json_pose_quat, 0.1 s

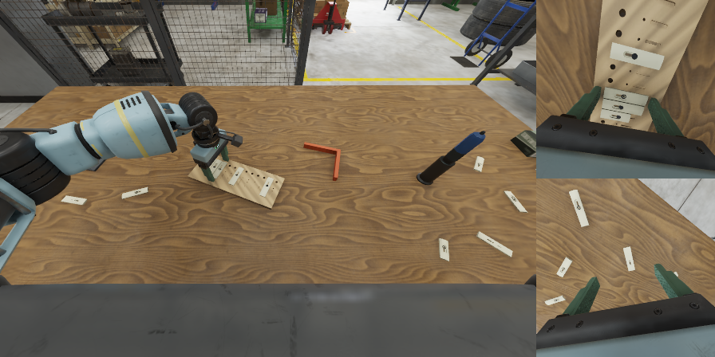R 327 -612 893, 0 0 -100, -70 71 0, 94. L 572 164 785, 0 0 -100, -92 38 0, 82. Base. Head 0 55. Camera 203 0 1248, 57 0 -82, 0 -100 0
{"right": {"position": [0.327, -0.612, 0.893], "rotation": [0.000, -0.380, 0.925, -0.003], "gripper": 0.094}, "left": {"position": [0.572, 0.164, 0.785], "rotation": [0.000, -0.555, 0.832, -0.001], "gripper": 0.082}, "base": [0.000, 0.000, 0.000], "head": [-0.001, 0.959]}

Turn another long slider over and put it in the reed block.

{"right": {"position": [0.330, -0.609, 0.874], "rotation": [0.000, -0.380, 0.925, -0.002], "gripper": 0.062}, "left": {"position": [0.563, 0.164, 0.811], "rotation": [0.001, -0.555, 0.832, -0.001]}}
